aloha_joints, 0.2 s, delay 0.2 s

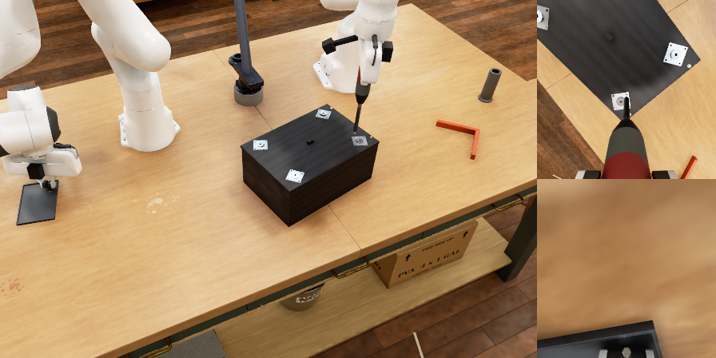R joints -66 19 1 152 111 8 33, 156 -681 18, 21 -11 -97, 47 88 0, 6. L joints 20 -13 11 131 5 61 -92, 465 111 342, -1 -3 -100, -86 51 0, 36. Camera 1279 -528 998, -64 30 -71, 43 91 0
[0.345, -0.228, 0.186, 2.294, 0.088, 1.070, -1.612, 0.44, -1.148, 0.337, 0.021, 2.660, 1.933, 0.145, 0.577, 0.08]

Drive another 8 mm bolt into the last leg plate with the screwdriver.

[0.345, -0.229, 0.186, 2.292, 0.087, 1.073, -1.612, 0.00, -1.166, 0.309, 0.040, 2.673, 1.842, 0.136, 0.668, 0.05]
